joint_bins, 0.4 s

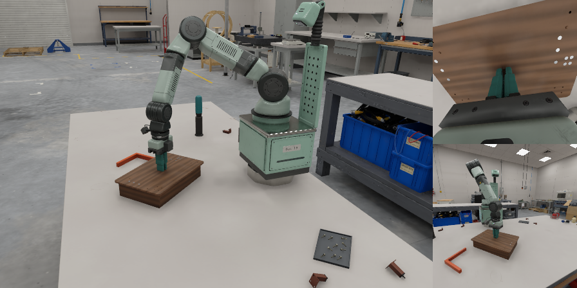R joints 30 55 33 111 -57 32 -88, 447 -67 80, 1 0 -100, -75 -66 0, 7. Camera 673 1123 659, -33 -87 -37, -94 35 1

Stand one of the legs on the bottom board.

129 129 129 127 129 129 127 66
